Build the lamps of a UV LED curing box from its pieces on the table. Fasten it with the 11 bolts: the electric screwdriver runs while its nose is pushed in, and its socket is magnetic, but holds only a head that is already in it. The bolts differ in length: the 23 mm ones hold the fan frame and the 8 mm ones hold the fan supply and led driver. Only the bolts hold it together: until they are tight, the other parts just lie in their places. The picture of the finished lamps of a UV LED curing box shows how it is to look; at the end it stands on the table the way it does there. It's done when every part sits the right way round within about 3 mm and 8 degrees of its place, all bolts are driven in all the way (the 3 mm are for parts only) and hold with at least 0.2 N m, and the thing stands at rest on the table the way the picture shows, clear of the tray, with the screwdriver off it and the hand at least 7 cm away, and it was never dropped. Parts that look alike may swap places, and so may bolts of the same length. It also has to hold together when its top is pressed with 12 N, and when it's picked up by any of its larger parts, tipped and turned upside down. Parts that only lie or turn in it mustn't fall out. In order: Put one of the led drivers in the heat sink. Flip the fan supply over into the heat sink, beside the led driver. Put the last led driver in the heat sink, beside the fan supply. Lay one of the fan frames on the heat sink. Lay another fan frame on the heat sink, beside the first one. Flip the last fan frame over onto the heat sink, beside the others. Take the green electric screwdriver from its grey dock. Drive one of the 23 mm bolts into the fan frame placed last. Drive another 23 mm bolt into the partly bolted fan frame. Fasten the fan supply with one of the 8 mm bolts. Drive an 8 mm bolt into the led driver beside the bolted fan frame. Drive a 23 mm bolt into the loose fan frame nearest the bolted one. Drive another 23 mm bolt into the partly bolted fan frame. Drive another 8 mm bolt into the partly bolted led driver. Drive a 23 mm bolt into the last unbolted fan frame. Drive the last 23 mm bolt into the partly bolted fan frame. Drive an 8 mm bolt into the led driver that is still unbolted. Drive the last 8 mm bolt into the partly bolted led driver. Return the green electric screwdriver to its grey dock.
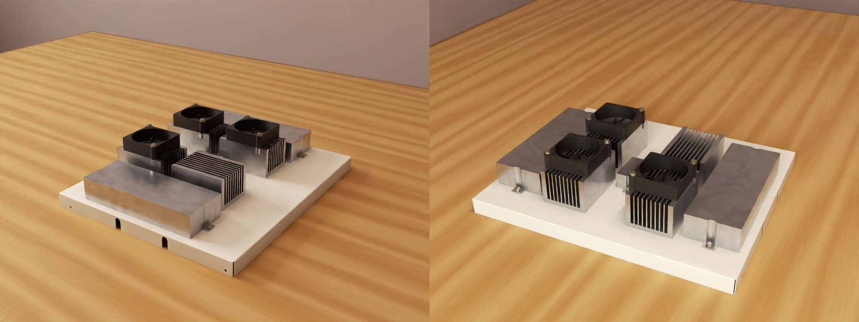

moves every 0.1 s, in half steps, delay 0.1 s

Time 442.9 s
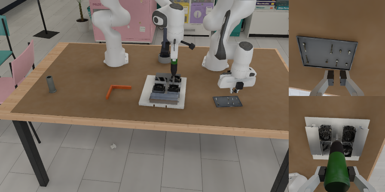C536 R535675583500600501485501401037e454575656 L618719556497600500599503510010e624577623

L503522501
L502510499
L500504500
L500500500499500498500
hold
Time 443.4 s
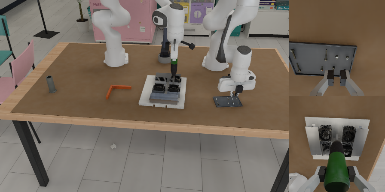C536 R535675583500600501485501401037e454575656 L620724557500600500600500508010e625580618

hold
hold
hold
hold
hold
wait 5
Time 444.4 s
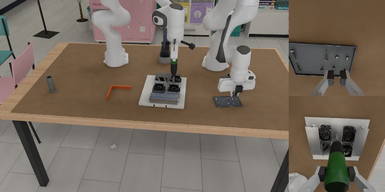C536 R535675583500600501485501401037e454575656 L619724557500600500600500508010e625580618

hold
hold
hold
hold
hold
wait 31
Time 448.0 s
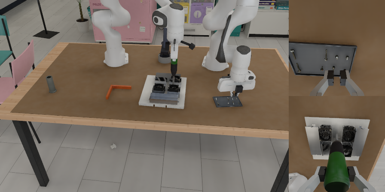C536 R535675583500600501485501401037e454575656 L619724557500600500600500508010e625580618

hold
hold
hold
hold
hold
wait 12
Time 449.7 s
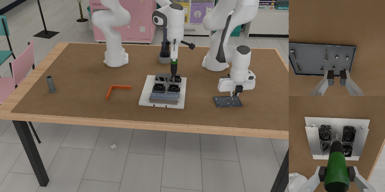C536 R535675583500600501485501401037e454575656 L619724557500600500600500508010e625580618

hold
hold
hold
hold
hold
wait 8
